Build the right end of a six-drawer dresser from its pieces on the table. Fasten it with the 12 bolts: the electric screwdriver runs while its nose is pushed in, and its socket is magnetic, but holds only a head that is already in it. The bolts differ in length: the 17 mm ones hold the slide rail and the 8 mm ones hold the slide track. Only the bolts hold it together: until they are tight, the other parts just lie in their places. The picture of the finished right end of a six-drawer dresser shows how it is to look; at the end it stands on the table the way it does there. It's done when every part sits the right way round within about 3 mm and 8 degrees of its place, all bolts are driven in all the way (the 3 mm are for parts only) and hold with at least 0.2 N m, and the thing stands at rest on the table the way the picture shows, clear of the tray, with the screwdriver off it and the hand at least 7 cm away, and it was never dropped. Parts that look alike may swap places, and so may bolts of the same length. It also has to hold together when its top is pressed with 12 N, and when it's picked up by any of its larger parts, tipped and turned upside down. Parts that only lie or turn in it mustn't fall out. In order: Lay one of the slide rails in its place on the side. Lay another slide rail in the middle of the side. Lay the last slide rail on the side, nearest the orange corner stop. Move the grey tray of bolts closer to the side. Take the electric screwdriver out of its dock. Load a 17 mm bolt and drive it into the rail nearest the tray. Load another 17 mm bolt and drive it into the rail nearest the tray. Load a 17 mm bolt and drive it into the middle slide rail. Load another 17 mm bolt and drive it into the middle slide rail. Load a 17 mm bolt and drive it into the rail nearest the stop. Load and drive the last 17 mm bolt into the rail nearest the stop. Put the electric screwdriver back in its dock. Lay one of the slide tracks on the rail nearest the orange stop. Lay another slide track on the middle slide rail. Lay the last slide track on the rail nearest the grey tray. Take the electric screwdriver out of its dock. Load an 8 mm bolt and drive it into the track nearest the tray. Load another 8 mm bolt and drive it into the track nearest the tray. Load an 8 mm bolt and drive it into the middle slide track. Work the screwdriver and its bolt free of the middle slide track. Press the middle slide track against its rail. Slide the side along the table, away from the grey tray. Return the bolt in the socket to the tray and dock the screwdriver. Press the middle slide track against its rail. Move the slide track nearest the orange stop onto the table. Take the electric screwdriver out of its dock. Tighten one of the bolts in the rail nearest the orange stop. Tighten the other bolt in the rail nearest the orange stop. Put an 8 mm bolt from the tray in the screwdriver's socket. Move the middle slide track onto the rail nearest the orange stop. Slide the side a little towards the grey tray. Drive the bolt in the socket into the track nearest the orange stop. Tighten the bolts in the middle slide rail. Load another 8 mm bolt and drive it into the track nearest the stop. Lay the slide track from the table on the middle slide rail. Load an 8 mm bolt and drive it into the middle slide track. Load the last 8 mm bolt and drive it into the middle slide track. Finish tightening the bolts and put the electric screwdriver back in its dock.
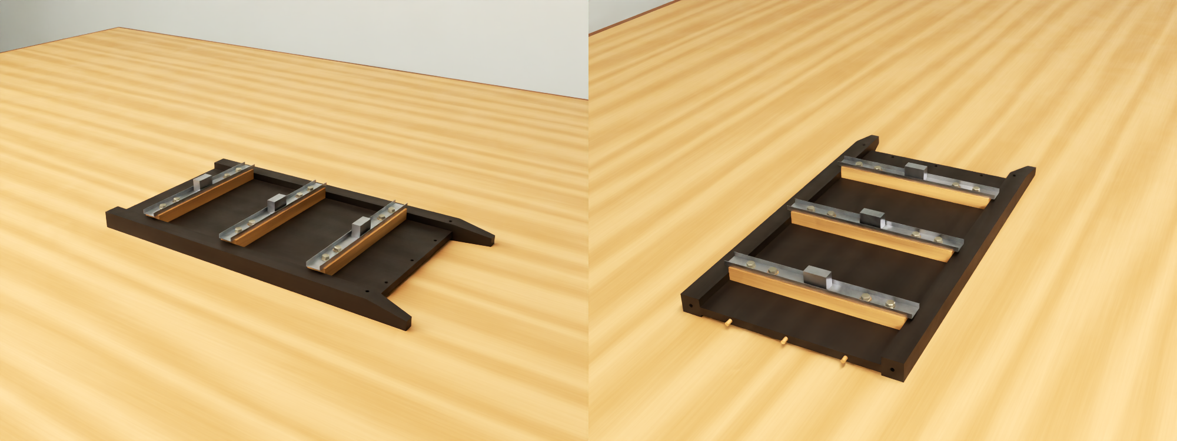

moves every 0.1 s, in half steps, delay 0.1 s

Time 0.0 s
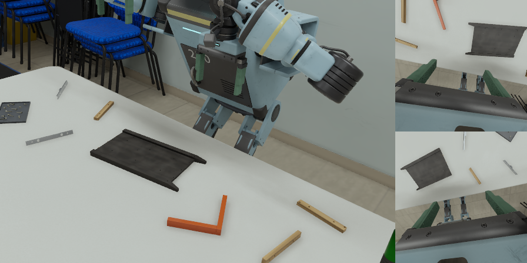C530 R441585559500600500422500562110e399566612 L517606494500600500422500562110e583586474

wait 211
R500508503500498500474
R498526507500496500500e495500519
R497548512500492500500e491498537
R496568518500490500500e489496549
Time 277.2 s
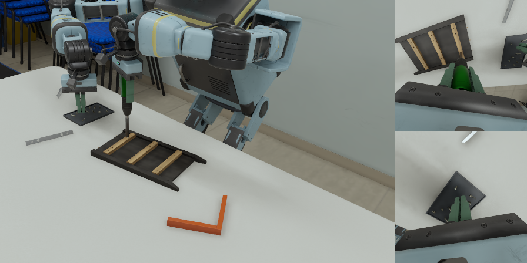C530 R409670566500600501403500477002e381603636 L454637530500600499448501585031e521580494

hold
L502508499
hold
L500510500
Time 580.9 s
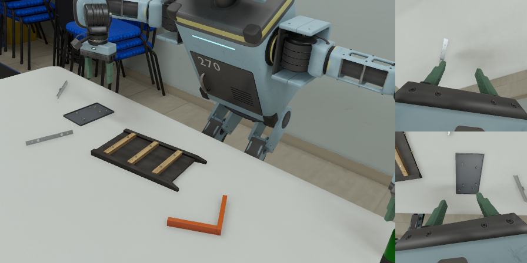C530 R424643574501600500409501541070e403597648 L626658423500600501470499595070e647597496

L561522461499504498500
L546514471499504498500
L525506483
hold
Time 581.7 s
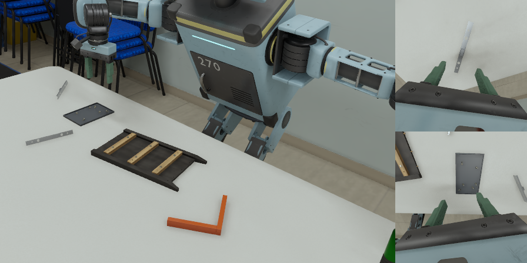C530 R424643574501600500409501541070e403597648 L640663414501600500474500596070e641598490

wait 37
L497502500500500500460
L488512497500502500460
L476524496500506500460
L471528492500506500472
L471526490498506501500
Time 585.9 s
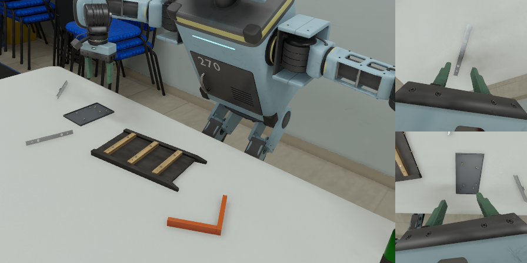C530 R424643574501600500409501541070e403597648 L638665413501600500475500597040e640599489

L482516494
L496506498
hold
L500500500
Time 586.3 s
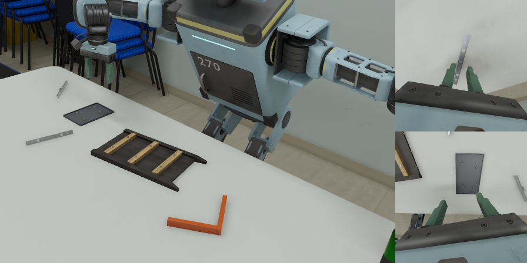C530 R424643574501600500409501541070e403597648 L634669412500600500478500598027e639599488

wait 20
L500508497
L502518493
L502524493
L499524496500500500473
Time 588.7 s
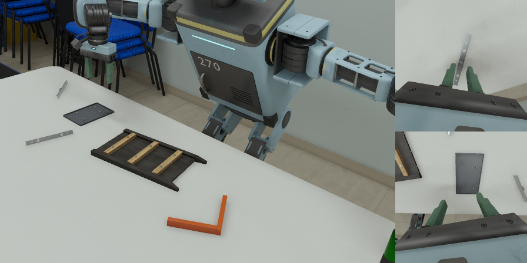C530 R424643574501600500409501541070e403597648 L634671411500600500478500598027e638600487

L500516500
hold
hold
hold
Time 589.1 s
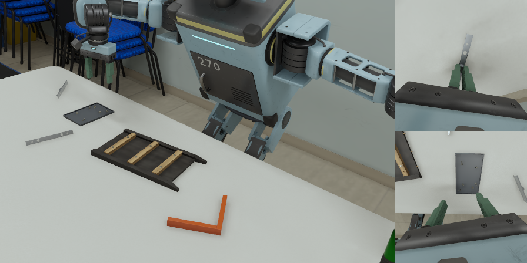C530 R424643574501600500409501541070e403597648 L634674411500600500478500598007e637601486

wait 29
L500490500
L500470500
L489448506
L472434517503496500500
L448444531503492500500
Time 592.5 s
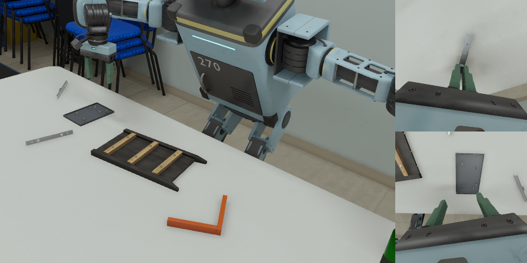C530 R424643574501600500409501541070e403597648 L633668411500600500478500598007e639599487

L427470543500488500500
L411490553500486500500
L408498558501484502500
L408500558501484502500
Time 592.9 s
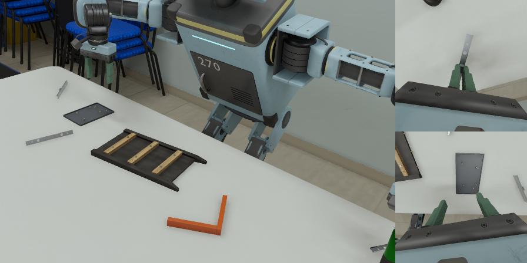C530 R424643574501600500409501541070e403597648 L619660420501600500470501595007e644597493

L412502557501486502500
L412504557501486502500
L410502557501484502500
L407500556503484500500
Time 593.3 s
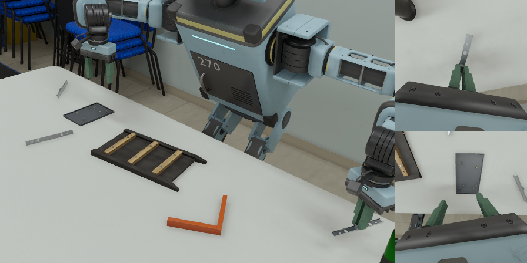C530 R424643574501600500409501541070e403597648 L600660432500600499460501592007e645597494

L406498555503486500500
L407498554501486502500
L411500555501486502500
L410502557501486502500
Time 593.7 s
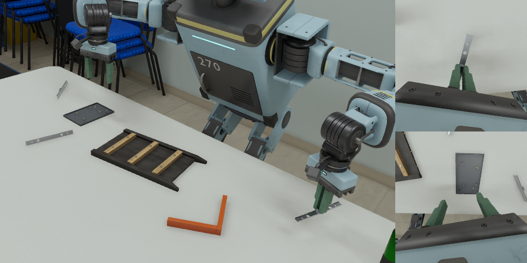C530 R424643574501600500409501541070e403597648 L580660444500600500450500586007e641598490

L406502555500484500500e459504461
L404502553500484500500
L406502552500486500500e441504455
Re499508498 L410504554501486502500
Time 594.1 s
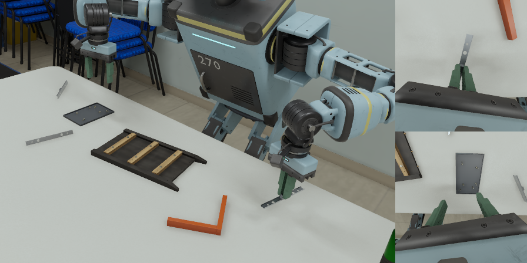C530 R424642574501600500409501541070e403596648 L560660456500600500440500580007e632599482

L408498555500486503500e432504457
L410498557500484500500
L406492555500484500500
L407498556501486502500
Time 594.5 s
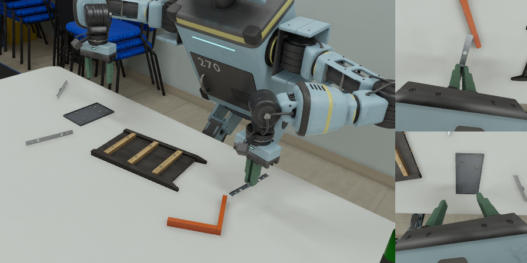C530 R424642574501600500409500541070e403597648 L540660467500600499432500573007e617600473

L410498557501486502500
L412498557501486502500e404502476
L412494557500484500500
L411492555500484500500
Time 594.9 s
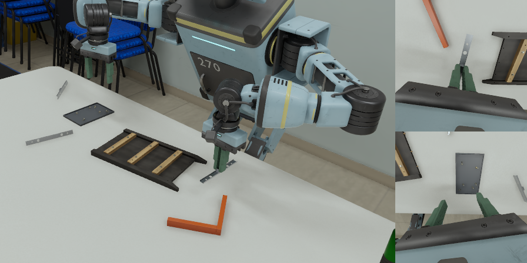C530 R424643574501600500409501541070e403596648 L521660480500600500424500565007e597602466

L410494557501486502500
L410496554501486502500e394500502
L412500550500486500500
L421508545498488501500
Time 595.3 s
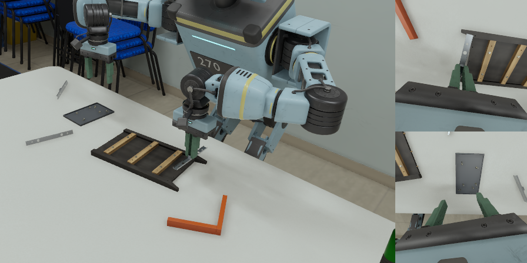C530 R424643574501600500409501541070e403596648 L501658492500600500417500556007e574602465

L435520537500490503500
L459534522501492502500
L482542509
L496534501
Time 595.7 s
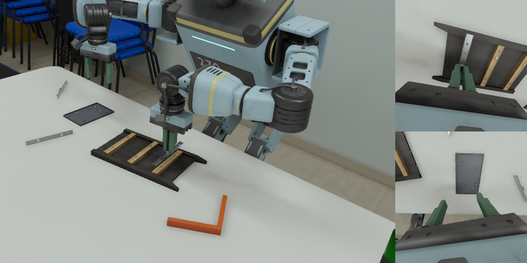C530 R424643574501600500409501541070e403596648 L488662499500600500413500550007e558605468

L500518500
hold
hold
hold
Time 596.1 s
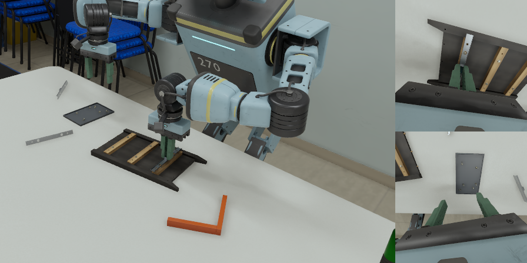C530 R424643574501600500409501541070e403596648 L487667500499600500413499549007e558608468

hold
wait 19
L500500500500500500506
L502502499
L502504499499500498500
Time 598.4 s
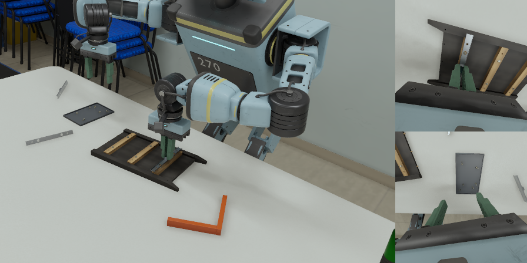C530 R424643574501600500409501541070e403596648 L487667500499600500413499549007e558608468

L502506499
L497506500
L498506501
L500506503
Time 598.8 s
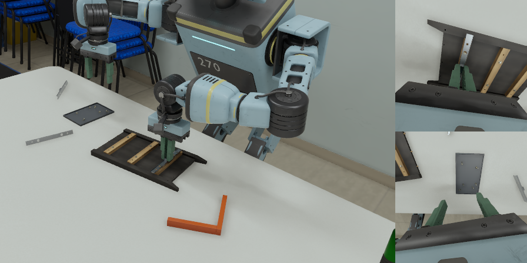C530 R424643574501600500409501541070e403596648 L487668499500600499413500549007e557608468

hold
L500504500
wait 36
L501502502
L502500503
L502500503
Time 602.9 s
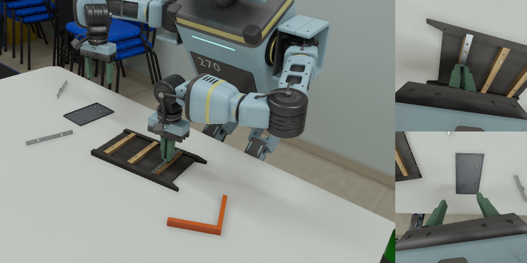C530 R424643574501600500409501541070e403596648 L487668500500600499413500549007e557609468

L501502504
L501502502
L503502500
L503504500
